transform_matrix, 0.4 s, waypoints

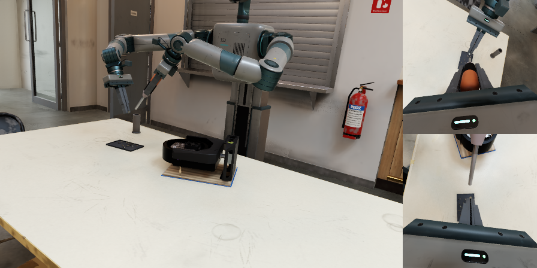R 646 -201 171, 0 43 -90, 100 0 0, 2. L 639 -70 287, -1 -64 -77, -84 -42 35, 35. Base. Camera 1597 917 475, -78 -57 -26, -60 79 8
right matrix: -0.002 1.000 0.001 0.646 0.902 0.001 0.431 -0.201 0.431 0.002 -0.902 0.171; gripper: 0.002
left matrix: 0.550 -0.835 -0.007 0.639 -0.646 -0.420 -0.637 -0.070 0.529 0.355 -0.771 0.287; gripper: 0.035
base: 0.000 0.000 0.000

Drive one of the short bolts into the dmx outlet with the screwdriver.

right matrix: 0.012 1.000 -0.001 0.647 0.906 -0.010 0.423 -0.200 0.423 -0.006 -0.906 0.172; gripper: 0.000
left matrix: 0.548 -0.836 -0.001 0.642 -0.639 -0.419 -0.645 -0.091 0.539 0.354 -0.764 0.273; gripper: 0.025
